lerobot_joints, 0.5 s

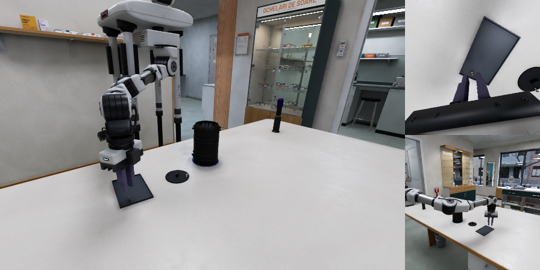R joints 65 72 -71 51 -115 92 133, 755 -437 54, 2 1 -100, -50 87 0, 17. Torso joints 657. Base. Camera 1242 -581 377, -71 62 -34, 65 76 3
{"j1.pos": 65.0, "j2.pos": 72.2, "j3.pos": -71.3, "j4.pos": 50.7, "j5.pos": -114.7, "j6.pos": 91.9, "j7.pos": 132.6, "grip.pos": 16, "t1.pos": 656.6, "forward.pos": 0.0, "left.pos": 0.0, "turn_left.pos": 0.0}

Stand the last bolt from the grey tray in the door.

{"j1.pos": 63.5, "j2.pos": 71.5, "j3.pos": -72.0, "j4.pos": 47.4, "j5.pos": -115.6, "j6.pos": 90.1, "j7.pos": 133.5, "grip.pos": 16, "t1.pos": 656.6, "forward.pos": 0.0, "left.pos": 0.0, "turn_left.pos": 0.0}
